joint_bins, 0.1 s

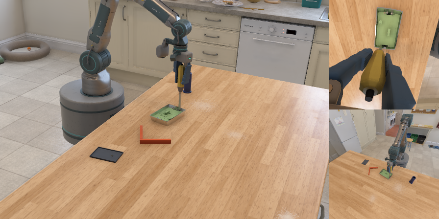R joints -1 12 109 -1 59 -69, 497 3 175, 0 -1 -100, -94 34 0, 30. Torso joints 30. Base. Camera 1198 -1686 914, -37 82 -44, 90 43 3

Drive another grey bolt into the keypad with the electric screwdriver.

128 128 128 128 128 128 58 128 128 128 128
